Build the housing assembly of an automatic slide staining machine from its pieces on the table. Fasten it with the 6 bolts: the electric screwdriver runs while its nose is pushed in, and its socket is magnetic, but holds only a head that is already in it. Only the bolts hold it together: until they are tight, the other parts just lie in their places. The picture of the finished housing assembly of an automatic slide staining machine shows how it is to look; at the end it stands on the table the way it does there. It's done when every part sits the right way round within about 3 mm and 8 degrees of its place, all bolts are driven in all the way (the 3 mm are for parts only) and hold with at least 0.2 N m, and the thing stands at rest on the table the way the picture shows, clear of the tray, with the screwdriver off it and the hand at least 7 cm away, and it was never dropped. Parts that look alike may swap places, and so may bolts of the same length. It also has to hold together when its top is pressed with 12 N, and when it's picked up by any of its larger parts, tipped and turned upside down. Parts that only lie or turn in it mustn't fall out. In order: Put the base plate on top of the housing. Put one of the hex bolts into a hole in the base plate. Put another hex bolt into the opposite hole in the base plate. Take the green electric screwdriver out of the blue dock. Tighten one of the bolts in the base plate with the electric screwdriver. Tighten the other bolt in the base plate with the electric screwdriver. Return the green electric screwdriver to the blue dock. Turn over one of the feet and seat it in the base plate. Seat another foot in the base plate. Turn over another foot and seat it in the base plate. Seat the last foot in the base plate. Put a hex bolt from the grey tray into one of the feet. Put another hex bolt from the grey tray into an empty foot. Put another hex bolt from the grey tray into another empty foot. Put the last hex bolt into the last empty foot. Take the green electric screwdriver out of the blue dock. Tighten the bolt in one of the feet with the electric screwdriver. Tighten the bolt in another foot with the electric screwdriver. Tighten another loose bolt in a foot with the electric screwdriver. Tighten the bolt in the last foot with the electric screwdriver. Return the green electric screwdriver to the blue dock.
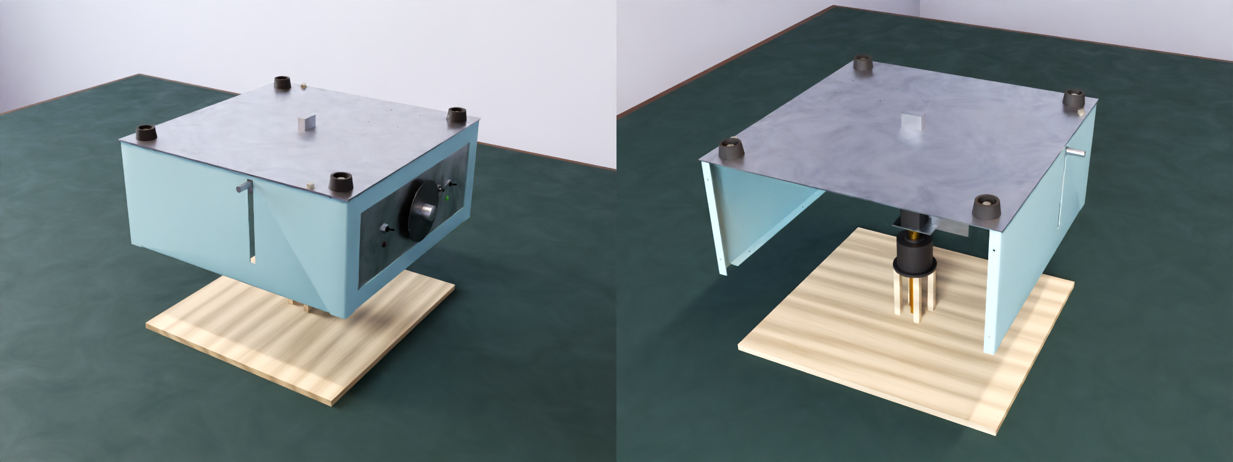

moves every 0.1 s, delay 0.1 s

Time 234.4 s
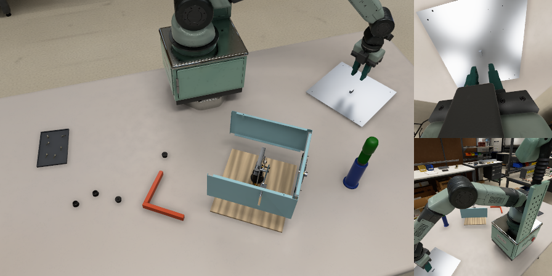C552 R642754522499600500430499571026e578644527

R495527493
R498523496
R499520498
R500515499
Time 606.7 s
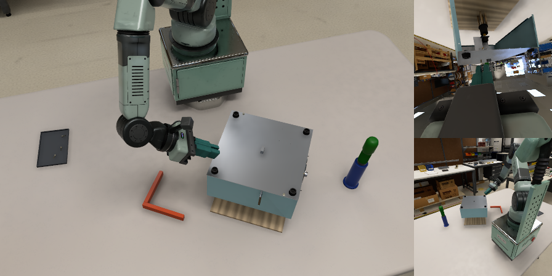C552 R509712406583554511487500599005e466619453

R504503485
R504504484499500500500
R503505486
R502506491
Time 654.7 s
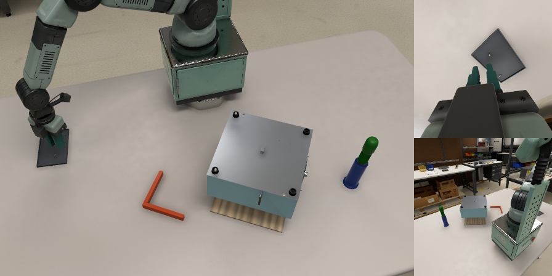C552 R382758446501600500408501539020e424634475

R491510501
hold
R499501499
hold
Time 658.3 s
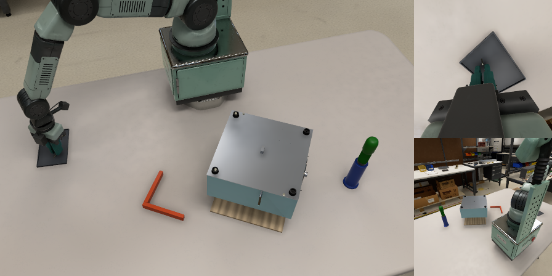C552 R379769448500600500407500536009e419644475

R499503501
R499502500
hold
R500500500
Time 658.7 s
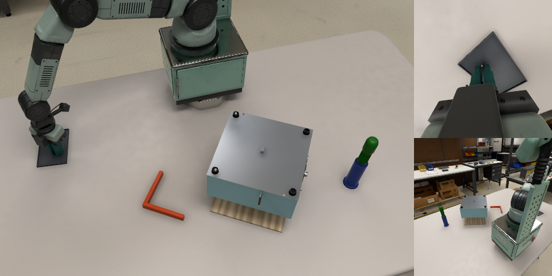C552 R378770448500600500407500536009e418646475

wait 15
R500500501500500500491
hold
hold
hold
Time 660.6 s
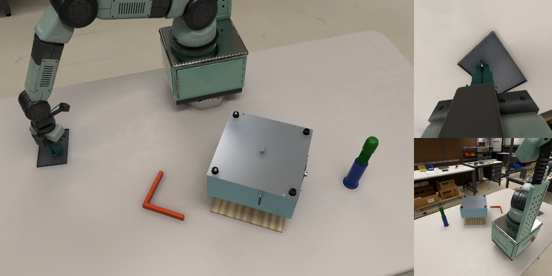C552 R378770449500600500407500536005e418646475

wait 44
R500499500
R501496500
R505489499
R511482497500501500500
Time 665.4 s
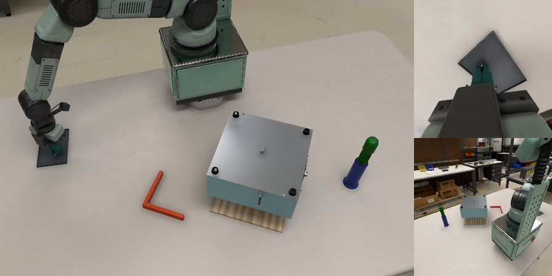C552 R379769449500600500407500536005e418645475

R521476492500502500500
R531472488500503500500
R540471486500504499500
R546473485500505499500
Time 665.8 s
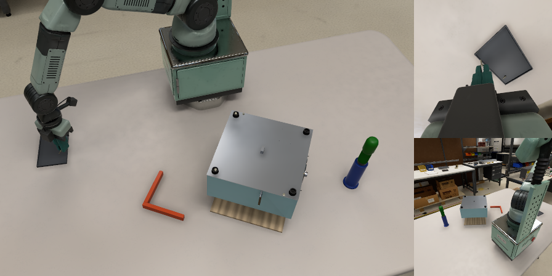C552 R389759445499600500408499539005e425635473

R549476485501506499500
R551478484502506499500
R550480486504506498500
R552480485505507497500
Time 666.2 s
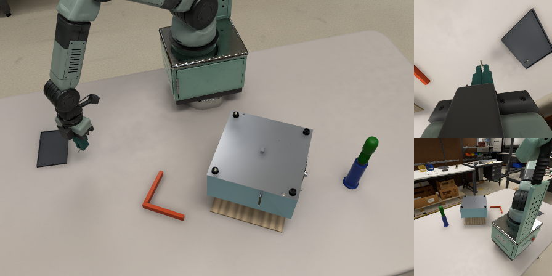C552 R409749439500600502411500546005e439623468

R553479485506508496500
R554478484507508495500
R552479485508508494500
R553479484509507494500
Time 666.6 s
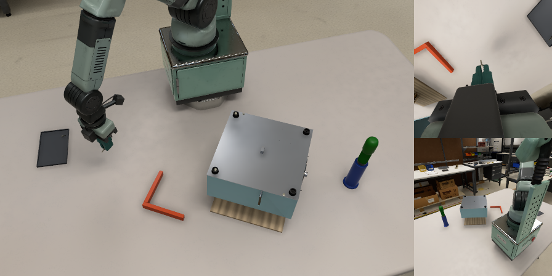C552 R430741433507599510417500556005e454615463

R554481484509508493500
R552482486509508492500
R552482486509508492500e515499495
R553481485510508491500
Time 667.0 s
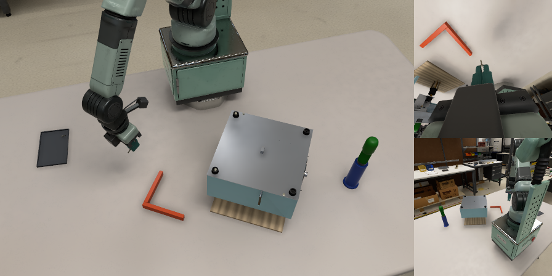C552 R452732427518596521424500565005e466613459

R554480484510508491500
R556479483509508490500
R555479483509508490500
R554480483509508489500
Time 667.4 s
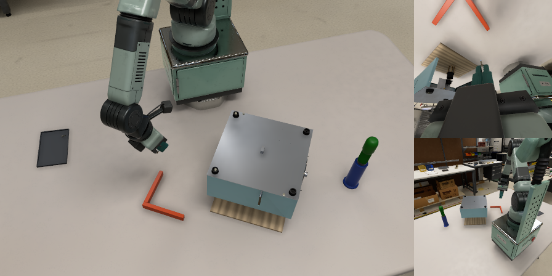C552 R475724420533589531432500573005e472613456

R554480484509507489500
R555481484508507489500
R555482483507507489500
R555484482507506489500
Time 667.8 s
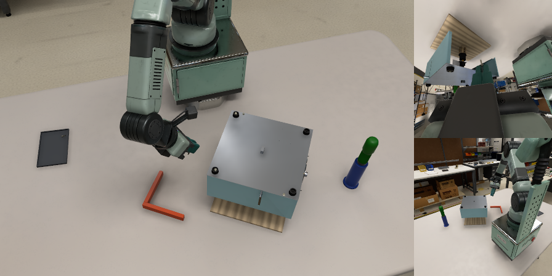C552 R497716413549579537440500580005e477615453

R555487480507505490500
R557491480507505490500
R557495479506505490500
R555499479505504491500
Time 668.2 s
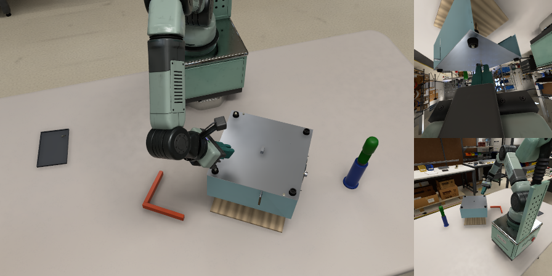C552 R520711405562567541445499584005e482621447

R555502478504502492500
R554503478504501493500
R551503479503501494500
R546503480502501496500
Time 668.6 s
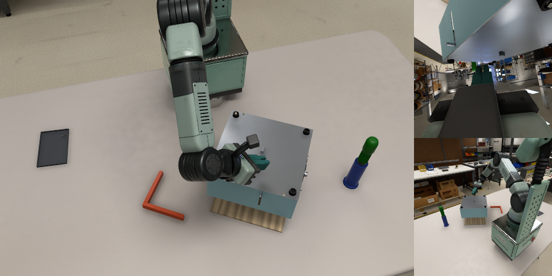C552 R543711396569557544447499585005e489632439

R534502484501501497500
R521501490
R511501494
R505500498500500500500
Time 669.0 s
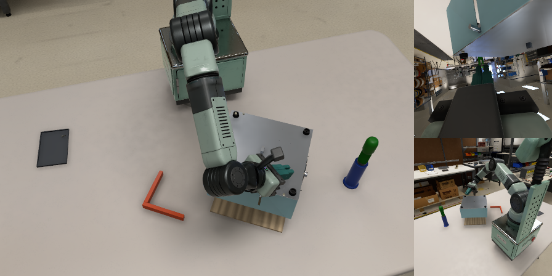C552 R555712390572554544448500585005e496641435

hold
R500500500
hold
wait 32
R501501498
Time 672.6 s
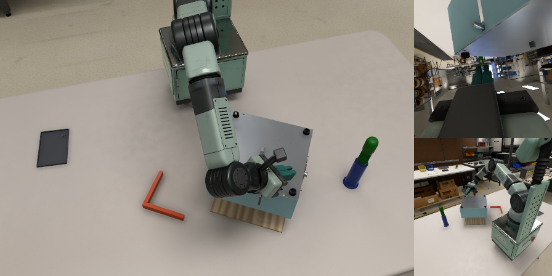C552 R556712390572554544448500585005e497642435

R503501495
R507502491
R510503488
R510505488
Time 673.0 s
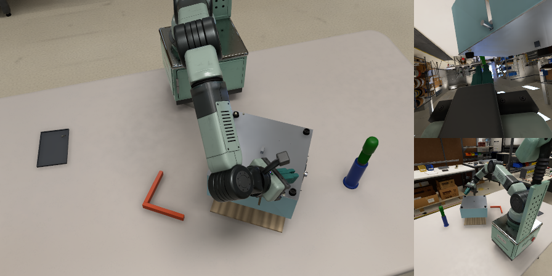C552 R558713387571554544448500585005e498645434

R509506490
R506506493
R502505496
R500503498
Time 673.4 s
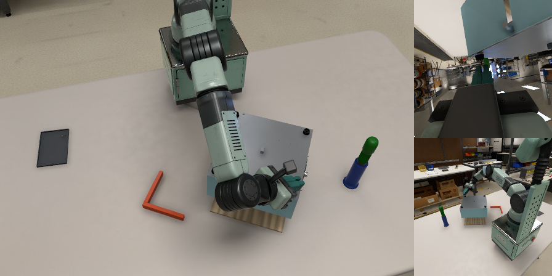C552 R561715384571554544448500585005e501652431

hold
R500502500
R500502500
R501502500
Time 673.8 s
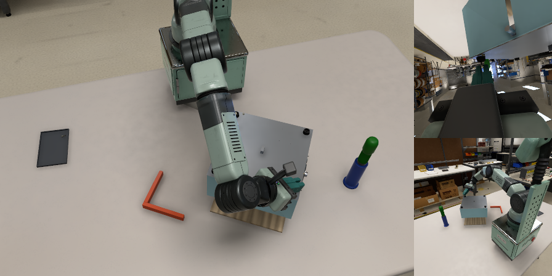C552 R561716383572554544448500585005e501653431

R501501499
R501501499
hold
R501501500
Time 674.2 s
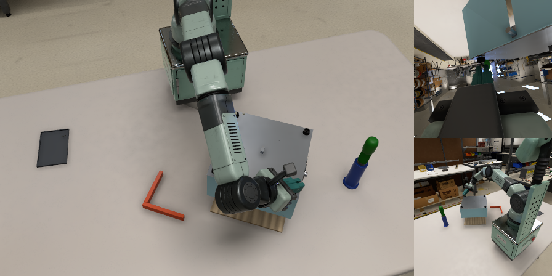C552 R561716383572554544448499585005e501654431

R500501502
hold
hold
R500500500501500498500
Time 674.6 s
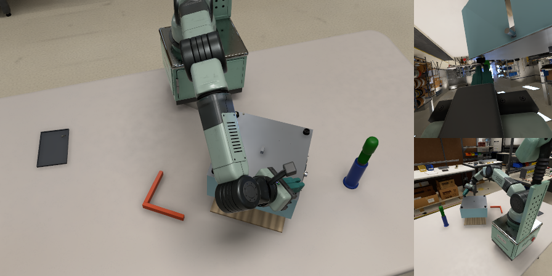C552 R561716384572554544448500585005e501653431

R500500499503500494500
R498499498505500491500
R497499498506500490500
R498500498506500491500
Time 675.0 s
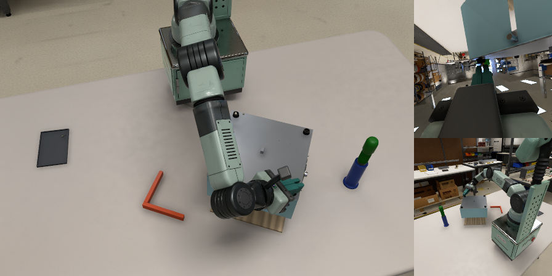C552 R560716383576546546448500585005e499657430

R498500499506500491500
R499500499504500494500
R499500500502500497500
hold
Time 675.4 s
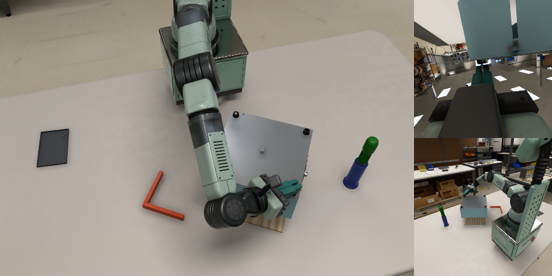C552 R560716383580534549448500585005e497665428

hold
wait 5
R500500500500500499500
R499501500
R499502500501500499500
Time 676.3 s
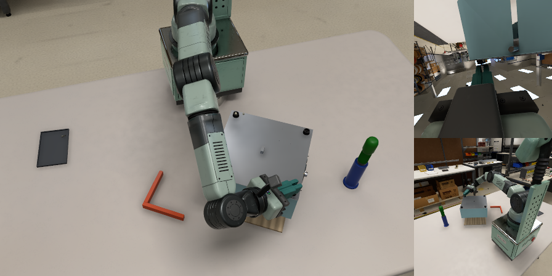C552 R560716383580533549448500585005e497666428

hold
R500501500
hold
R500501500
hold
